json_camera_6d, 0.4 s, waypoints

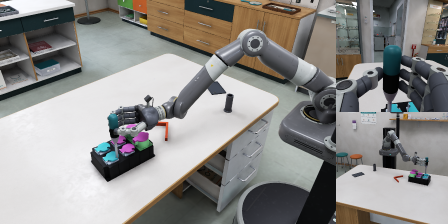R -199 57 1096, -87 27 -41, -50 -50 71, 29, tips 0 -28 175, 30 25 178, 0 24 178, -30 24 178. Base. Camera 915, 1 -82 -57
{"arm": {"position": [-0.199, 0.057, 1.096], "rotation": [0.013, -0.821, -0.571, -0.496, -0.501, 0.709], "gripper": 0.029, "thumb": [0.000, -0.028, 0.175], "index": [0.030, 0.025, 0.178], "middle": [0.000, 0.024, 0.178], "ring": [-0.030, 0.024, 0.178]}, "base": [0.000, 0.000, 0.000]}

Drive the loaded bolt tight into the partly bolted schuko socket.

{"arm": {"position": [-0.201, 0.055, 1.098], "rotation": [0.009, -0.819, -0.574, -0.496, -0.502, 0.708], "gripper": 0.015, "thumb": [0.000, -0.004, 0.166], "index": [0.030, 0.012, 0.173], "middle": [0.000, 0.010, 0.173], "ring": [-0.030, 0.010, 0.174]}, "base": [0.000, 0.000, 0.000]}
